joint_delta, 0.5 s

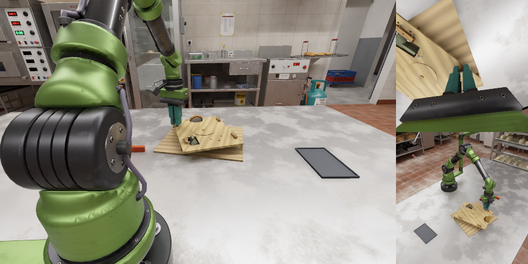R joints 3 38 -5 90 -13 61 0, 471 -57 58, 0 -1 -100, 45 89 -1, 11. Camera -174 -122 314, 90 -2 -43, -3 -100 -1

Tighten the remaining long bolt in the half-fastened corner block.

R579498602503424495109500
